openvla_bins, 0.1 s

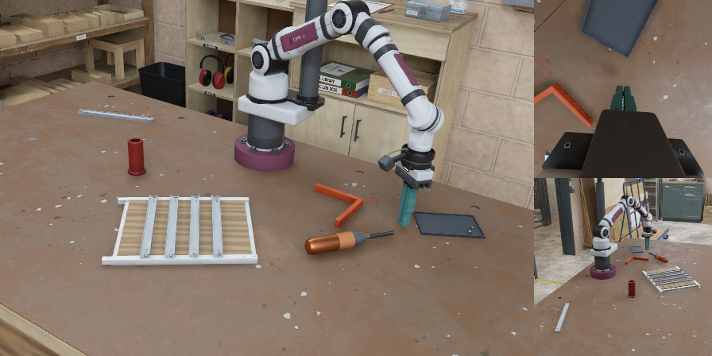R 305 92 1263, -7 88 46, 36 45 -82, 2. Camera 690, 6 -89 -46

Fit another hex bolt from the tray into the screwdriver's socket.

128 128 128 128 128 128 0
